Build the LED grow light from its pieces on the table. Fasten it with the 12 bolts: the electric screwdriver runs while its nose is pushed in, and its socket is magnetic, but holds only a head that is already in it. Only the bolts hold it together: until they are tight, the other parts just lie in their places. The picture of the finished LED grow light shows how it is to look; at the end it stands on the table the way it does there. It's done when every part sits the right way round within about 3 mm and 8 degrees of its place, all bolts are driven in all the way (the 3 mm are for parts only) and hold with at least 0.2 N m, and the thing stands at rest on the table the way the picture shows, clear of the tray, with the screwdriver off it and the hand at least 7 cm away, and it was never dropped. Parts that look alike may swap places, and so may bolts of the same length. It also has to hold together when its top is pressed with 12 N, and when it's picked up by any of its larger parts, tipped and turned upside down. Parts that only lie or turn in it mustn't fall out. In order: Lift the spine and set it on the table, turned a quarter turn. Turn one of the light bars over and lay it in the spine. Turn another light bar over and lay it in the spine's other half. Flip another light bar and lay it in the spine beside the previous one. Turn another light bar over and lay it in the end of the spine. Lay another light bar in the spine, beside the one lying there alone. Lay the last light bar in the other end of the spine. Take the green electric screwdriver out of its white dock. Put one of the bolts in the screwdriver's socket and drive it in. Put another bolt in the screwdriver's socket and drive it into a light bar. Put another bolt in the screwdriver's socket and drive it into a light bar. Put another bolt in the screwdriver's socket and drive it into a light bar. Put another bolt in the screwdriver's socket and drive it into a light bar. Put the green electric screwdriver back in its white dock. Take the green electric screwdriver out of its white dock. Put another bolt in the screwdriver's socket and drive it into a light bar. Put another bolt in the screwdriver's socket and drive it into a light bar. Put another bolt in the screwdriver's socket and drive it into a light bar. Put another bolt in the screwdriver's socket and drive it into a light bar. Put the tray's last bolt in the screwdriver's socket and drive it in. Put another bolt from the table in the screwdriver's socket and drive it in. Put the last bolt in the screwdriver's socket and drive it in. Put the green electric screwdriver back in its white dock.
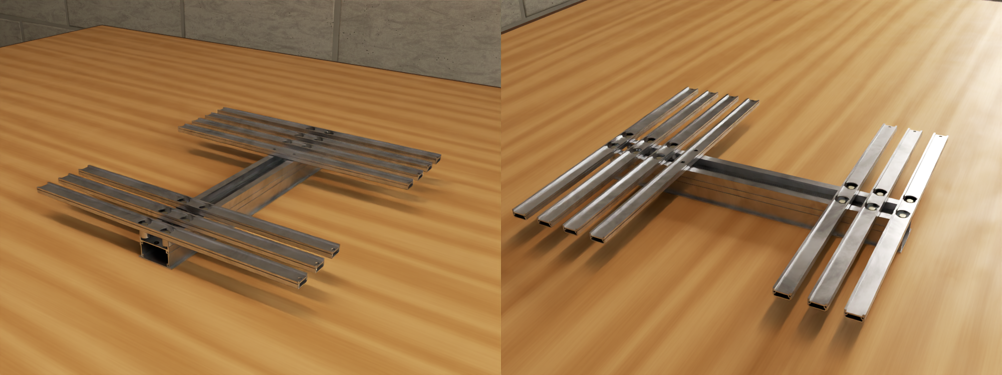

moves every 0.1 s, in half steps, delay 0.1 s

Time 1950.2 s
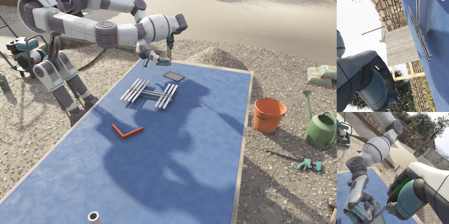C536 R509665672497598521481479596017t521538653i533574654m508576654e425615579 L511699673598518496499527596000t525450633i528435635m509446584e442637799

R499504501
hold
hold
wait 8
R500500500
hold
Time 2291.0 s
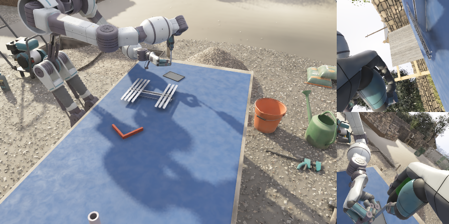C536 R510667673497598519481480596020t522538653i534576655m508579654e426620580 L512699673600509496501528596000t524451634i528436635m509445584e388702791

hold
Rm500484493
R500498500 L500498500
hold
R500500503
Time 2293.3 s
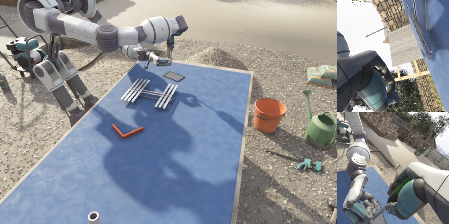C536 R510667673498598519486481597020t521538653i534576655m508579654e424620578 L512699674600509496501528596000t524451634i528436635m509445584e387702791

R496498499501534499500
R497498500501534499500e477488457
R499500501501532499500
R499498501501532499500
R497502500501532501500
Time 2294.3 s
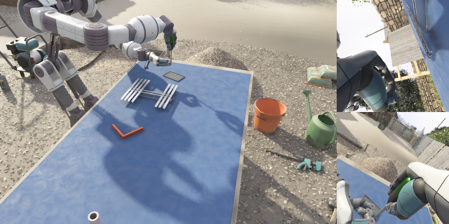C536 R510667674509598517544481588020t521538653i534576655m508579654e416608561 L512699673600509496501528596000t524451634i528436635m509445584e387702791

R499500501500532500500
R499496501501532499500
R499498501499532499500e499428507
R497502503499532499500
R499500504500532500500
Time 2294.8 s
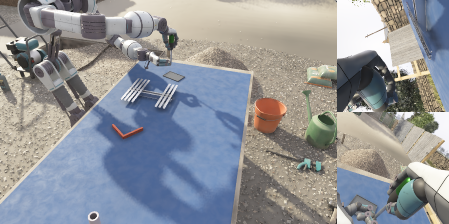C536 R510667674513598514565481574020t521538653i534576655m508579654e415592561 L512699673600509496501528596000t524451634i528436635m509445584e388702791

R497502503500532500500
R500498500500534500500e503490506
R499498501500534500500
R499500501500534500500 Lt501494496i500502499
R500498503499532499500 Lt501495497m500500499
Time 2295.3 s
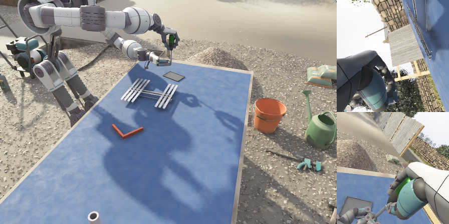C536 R510668674517598509584480550020t521538653i534576655m508579654e416591563 L512699673600509496501528596000t524451634i528436635m509445584e388702791

R500498503500532500500 Li500501500
R500498503499534501500e512508519 L500500500m500500501
R500498503500534500500 Lm500500501
R500498503499534499500
R499504501499534501500
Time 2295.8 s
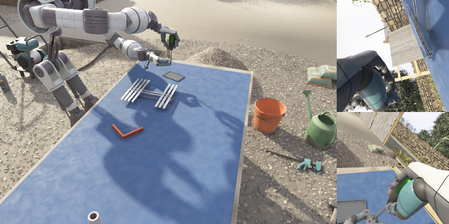C536 R510668674520598504595480524019t521538653i534576655m508579654e419595566 L512699673600509496501528596000t524450634i528436635m509445584e387702791

R500500503499532501500e519500532 Li500502500
R502498504499532501500
R500500503497534500500
R500498503497534500500
R501498501499534501500e520498538
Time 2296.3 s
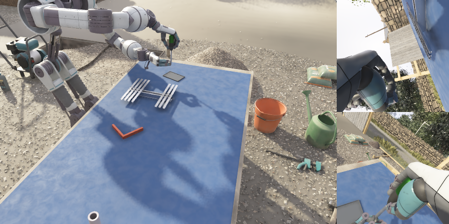C536 R510668675520598499598480499019t521538653i534576655m508579654e423596574 L512699673600509496501528596000t524451634i528436635m509445584e387702791

R501500501499532501500
R499498501499520501500
R499496501
R499494499
R499492499
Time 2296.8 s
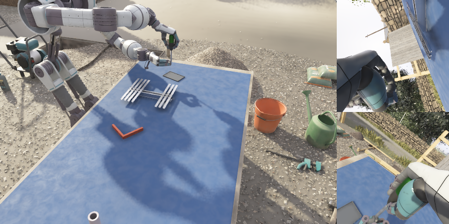C536 R510667675519598495596481482020t521538653i534576655m508579654e426595579 L512699674600509496501528596000t524451634i528436635m509445584e388702791

R500488500
R500484500
R499478501 Lt501496498i501503498m500500499
R499472499 Lt500497499i500501499m500500501
R499472499e497480500 Li500502499m500500502
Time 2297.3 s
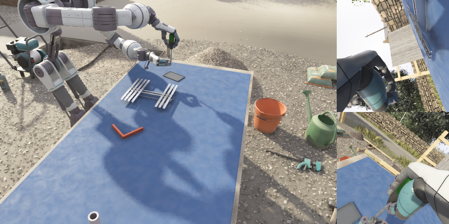C536 R510664675519598495597481482019t521538653i534576655m508579654e425594579 L512699673600509496501528596000t524450633i528436635m509445583e388702791

R499478499 Lt500496498i500502499
Lt501496498
R500496500
hold
hold
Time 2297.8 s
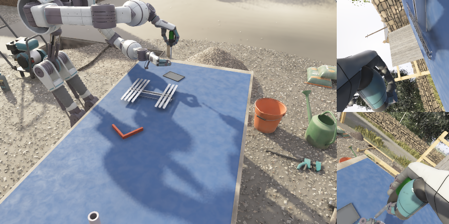C536 R510661675519598495597481482019t521538653i534576655m508579654e425592579 L512699673600509496501528596000t524450634i528436635m509445585e387702791

hold
Lm500500499
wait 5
Ri498490496
hold
hold
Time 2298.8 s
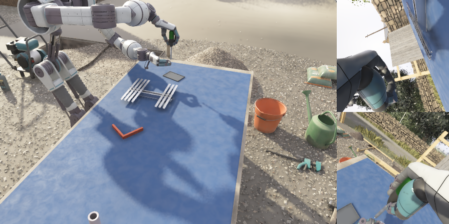C536 R510661675519598495597481482019t521538653i533576654m508579654e425592579 L512699673600509496501528596000t524450634i528436635m509445585e387702791

Rt501529490i498489497
Rm500483493
Ri498488496
hold
Ri498489496
Rt501528490m499484493
Ri498490497
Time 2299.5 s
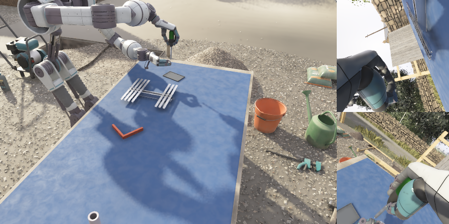C536 R510661675519598495597481482020t521537653i533576654m509579654e425592579 L512699673600509496501528596000t524450634i528436635m509445585e387702791

Li501503498m500500501
R501492496 Lt501492495i501506496
R500486489 Lt502489494i502509495
R501474473 Lt502488493i502510494m500500499
R497468459t501527491 Lt502489494
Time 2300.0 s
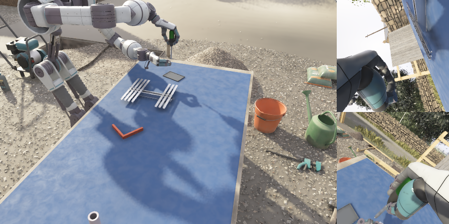C536 R511659672519598495597481482020t521537653i533576655m508579654e424591576 L512699674600509496501528596000t524448633i530437635m509445585e387702791

R494466439e472478451 Lt501494496i499505497
R485472425 Lt501495497i499503498m500500501
R471486420500496500500e452488425 Lt501494497i499504498
R457502424500492500500 Lt502490495i501508496
R441520437500486500500e442506421 L496496493500502503500
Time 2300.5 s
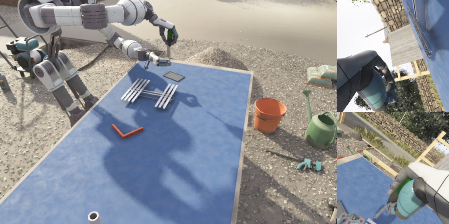C536 R504654653519598496597480486020t521537653i533576655m508579654e414588560 L512699673599509496501528596000t523448633i528436635m509445585e388702791

R431534451500478500500 L491498489502504510500t502493496i501506497
R417540471500472500500 L485490478505506518500t502496497i501503498m500500501
R407548482500468503500e440524430 L478496471507510528500t502502499i500497499m500501504
R409548489500468503500 L473494464510514536500t501507500i499492500m500500507e610394546
R416542487501470501500 L469494460510516542500i499492501e604398529
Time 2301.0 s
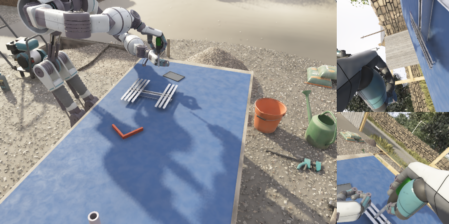C536 R485665647520598500598480508020t521537653i533576655m508579654e399593542 L507699667596527490503524597000t524451633i528433634m509446590e406685800

R422536487501470501500 L466488454510516545500i499495501e595406510
R422542487501470501500t502526491 L463496452511518546500t500502500e586424496
R425540490501472501500 L465492450513520548500e576436484
R423544488501472501500 L463492446511520549500e576444472
R423540488500470500500t502527491 L463486443510520551500
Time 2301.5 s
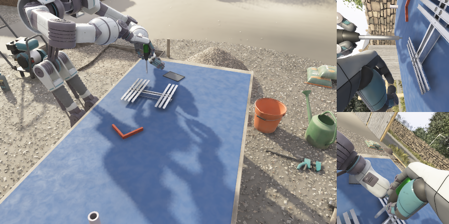C536 R465675645519598505593480532020t521537653i533576655m508579654e384599530 L497699655577561482510517598000t524455633i527428635m509446592e425668798

R416546487501468501500e437518459 L463492440512520555500
R413544487501466501500 L463492437513522556500
R420542488501470501500 L464502436513522556500e574452430
R432536491501474501500 L466514437512520555500
R452526493500480500500 L470532439512518552500
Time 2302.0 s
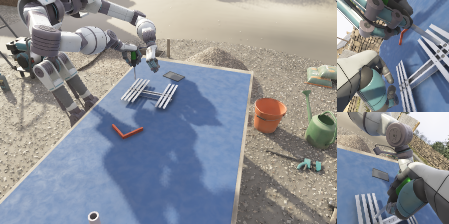C536 R444686642517598510580480557020t521537653i533576655m508579654e369603521 L485702638534592481521513597000t524456633i527428635m509446592e444655784

R469516495499488501500 L473552444511518546500
R484508496500494503500 L476568450508516541500
L476582455507512537500
L479582464507510531500
L484574474506508522500
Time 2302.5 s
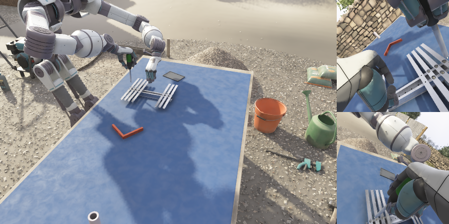C536 R441688641516598511578481560020t521537653i533576655m508579654e366604520 L478720627501599486529514595000t524456633i527428635m509446592e449662765

L491558483503506514500e497522462
R499498501 L493544490502502507500
Rt501526491 L498526496500500503500
L499518499
L500508500500500500500
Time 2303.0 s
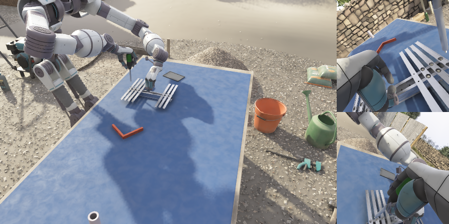C536 R441688641516598511578481560020t521537653i533576655m508579654e366603520 L476729625495599487530514594000t524456633i527428635m509446592e448666760

hold
hold
hold
hold
hold
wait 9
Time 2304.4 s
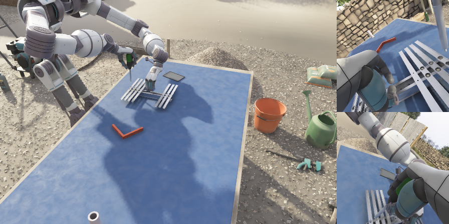C536 R441688641516598511578481560020t521537653i533576655m508579654e366603520 L476729625495599487530514594000t524456633i527428635m509446592e448666760

hold
hold
hold
hold
hold
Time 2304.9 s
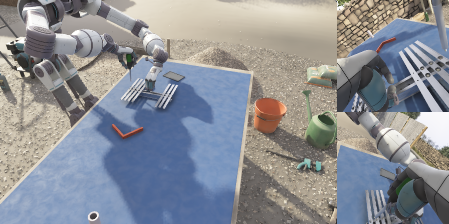C536 R441688641516598511578481560020t521537653i533576655m508579654e366603520 L476729625495599487530514594000t524456633i527428635m509446592e448666760

hold
hold
hold
hold
hold
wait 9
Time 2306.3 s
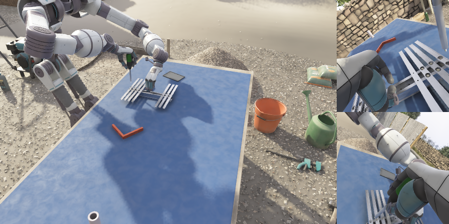C536 R441688641516598511578481560020t521537653i533576655m508579654e366603520 L476729625495599487530514594000t524456633i527428635m509446592e448666760

hold
hold
hold
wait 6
R500502500
R500508500
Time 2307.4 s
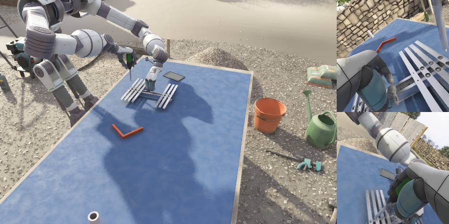C536 R441688641516598511578481560020t521537653i533576655m508579654e366604520 L476729625495599487530514594000t524456633i527428635m509446592e448666760

R500510500
R500510500
R500510500t502526491
R500510500
R500510500
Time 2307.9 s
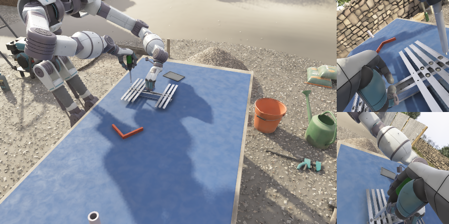C536 R441691641516598511578481560020t521537653i533576655m508579654e366606520 L476729625495599487530514594000t524456633i527428635m509446592e448666760

R500510500e504502501
R500512500501500501500
R500510500
R500510500
R500510500 L500500500
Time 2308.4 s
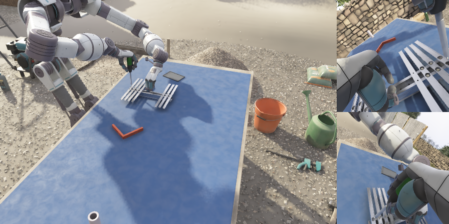C536 R441694641515598512578481560020t521537653i533576655m508579654e367608520 L476729625495599487530514594000t524456633i527428635m509446592e448666760

R500512500
R500512500
R500510500
R499508499
R499506499
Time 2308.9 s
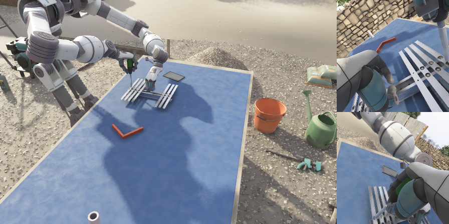C536 R441697641515598512578481560020t521537653i533576655m508579654e367610520 L476729626495599487530514594000t524456633i527428635m509446592e448667760

R500504500
R500502500
hold
R500500500
R500500500
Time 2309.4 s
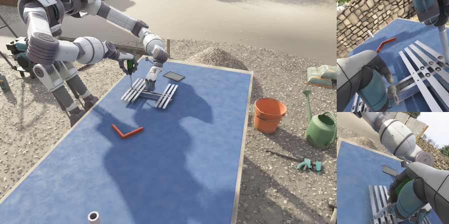C536 R441699641515598512578481560020t521537653i533576655m508579654e367611520 L476729625495599487530514594000t524456633i527428635m509446592e448667760

R499502501
R499502501
hold
R500500500
R500500500
R500502500
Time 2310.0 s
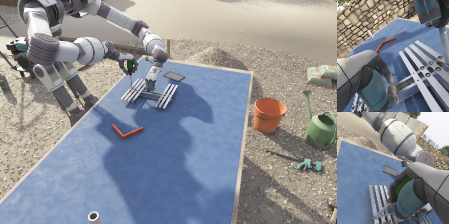C536 R441700641515598512578481560020t521537653i533576655m508579654e367612520 L476729625495599487530514594000t524456633i527428635m509446592e448667760

hold
R500502500
hold
hold
R497500500
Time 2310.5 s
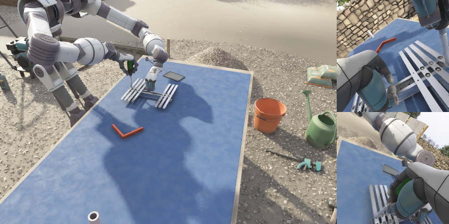C536 R441700641515598512578481560020t521537653i533576655m508579654e367612520 L476729625495599487530514594000t524456633i527428635m509446592e448667760

hold
R500498500
Ri498489496
hold
hold
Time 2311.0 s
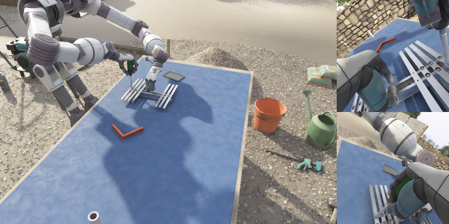C536 R441700641515598512578481560020t521537653i533576654m508579654e367612520 L476729625495599487530514594000t524456633i527428635m509446592e448667760

hold
hold
Rt502527491
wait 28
R500500500
R500502500
R500506500
R500508500
R500510500
R499512499
R499512499
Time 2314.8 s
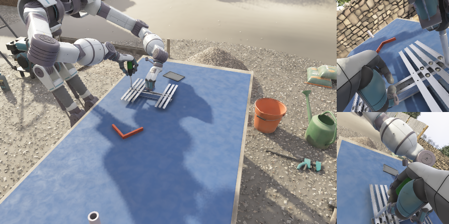C536 R441701641516598512578481560019t521537653i533576654m508579654e367613521 L476729626495599487530514594000t524456633i527428635m509446592e448667760

R501512499
Rt502528491
Ri498489496
Rt502528490m500483493
hold
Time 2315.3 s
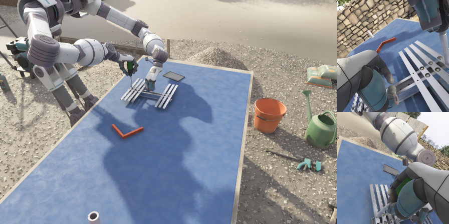C536 R441702641516598512578480560019t521538653i533576654m508579654e367614521 L476729626495599487530514594000t524456633i527428635m509446592e448667760

hold
R500512500t502529490i498488496
hold
hold
hold
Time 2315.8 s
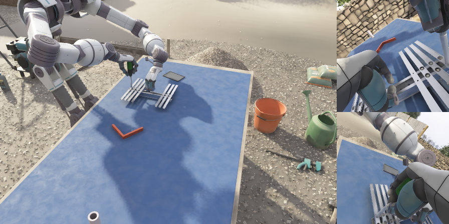C536 R441702641516598511578480560019t521538653i533575654m509579654e367614521 L476729626495599487530514594000t524456633i527428635m509446592e448667760

R500512497
hold
hold
hold
hold
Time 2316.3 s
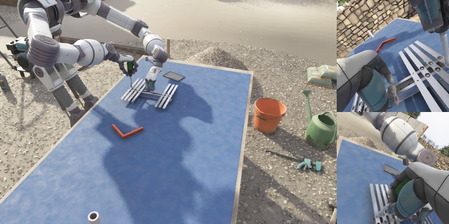C536 R441702641516598512578480560019t521538653i533576654m509579654e367614520 L476729626495599487530514594000t524456633i527428635m509446592e448667760

hold
hold
Rt503528490
hold
hold
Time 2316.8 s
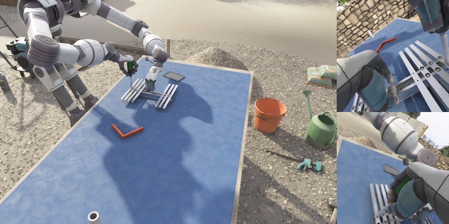C536 R441702641516598512578480560019t521538653i533576654m509579654e367614520 L476729626495599487530514594000t524456633i527428635m509446592e448667760

hold
R500510500
hold
hold
hold
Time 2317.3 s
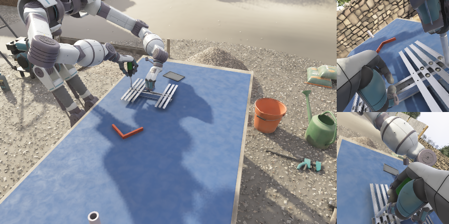C536 R441702642516598512577480560019t516537653i533574654m509581654e367614521 L476729626495599487530514594000t524456633i527428635m509446592e448667760

Ri498490497m499482492
Rt510529491
hold
Rt506528490
hold
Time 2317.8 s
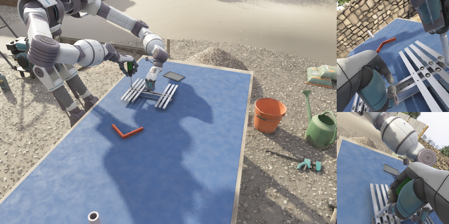C536 R441702641516598512578480560020t520537653i533575654m509580654e367614521 L476729626495599487530514594000t524456633i527428635m509446592e448667760

R500510500t503517495i499494498m499489496
Rt500503500i500499500m500498500
Rt500499500i500501500m500501500
hold
Ri500501500m500501500
Rt500499500i500501500
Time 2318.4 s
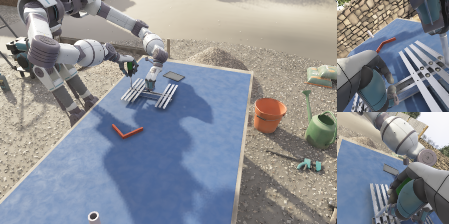C536 R441702642516598512578480560024t519535653i534577655m509582654e367615521 L476729626495599487530514594000t524456633i527428635m509446592e448667760

Rt500496500i500504500m500504500
Ri499505500
hold
Rt501500500i500503500
Rm500499500
Rt502501500m500498500
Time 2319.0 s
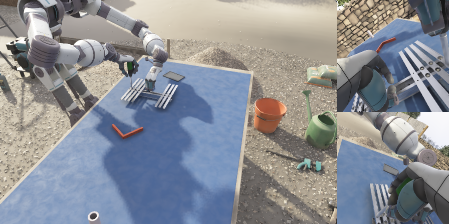C536 R441702642516598512578480560032t520532653i533583655m509585654e367615521 L476729626495599487530514594000t524456633i527428635m509446592e448667760

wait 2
R500510497
R501510496
R503510494
R503508494
R504508493
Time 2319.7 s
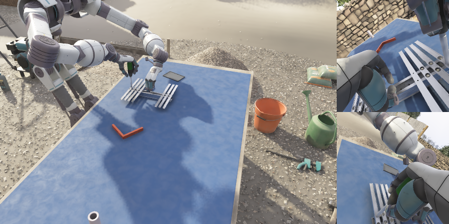C536 R441702641516598512578480560031t521532653i534583655m509584654e367614520 L476729626495599487530514594000t524456633i527428635m509446592e448667760

R505510494
R505510494
R505510494
hold
hold
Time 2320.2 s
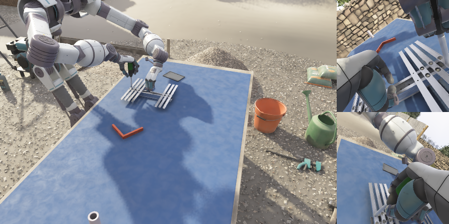C536 R442703640516598512578480560031t521532653i534583655m509584654e367614520 L476729626495599487530514594000t524456633i527428635m509446592e448667760

R500510497t500503500i500497500m500498500
Rt500505500i500495500m500495500
Rt500505500i500495500
Rt500499500i500499500m500495500
Rt501510497i499495498m500496498
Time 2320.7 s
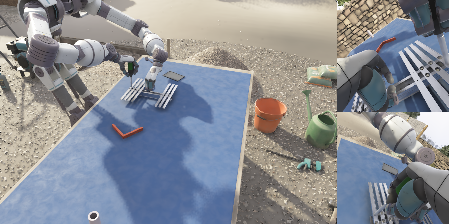C536 R442703640516598512578480560025t521534653i534580655m509579655e366614520 L476729626495599487530514594000t524456633i527428635m509446592e448667760

Rt502523493i498489497m500491496
Rt504534487i498483494m499486493
R501508499t504534487m499485493
Rt504533488
Rt503532488m499486494
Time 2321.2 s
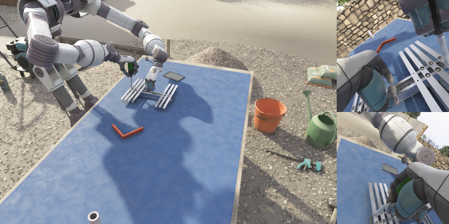C536 R442703640516598512578480560021t521537653i534578654m509579654e366614520 L476729626495599487530514594000t524456633i527428635m509446592e448667760

Rt503530489i497485495
Rt503529490m499487495
Rt503528491i498486496
Rt503527491m500488495
Rt503526492i498487496m500489496
Rt502524492m500490496
